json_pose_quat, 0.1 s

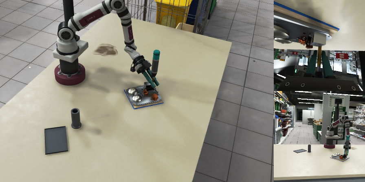R 483 73 820, 78 -38 -50, 44 90 0, 16. Camera 786 -1160 1820, -24 73 -64, 93 36 7
{"arm": {"position": [0.483, 0.073, 0.820], "rotation": [0.489, 0.194, 0.843, -0.112], "gripper": 0.016}}

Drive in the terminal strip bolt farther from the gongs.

{"arm": {"position": [0.483, 0.072, 0.820], "rotation": [0.488, 0.205, 0.840, -0.118]}}
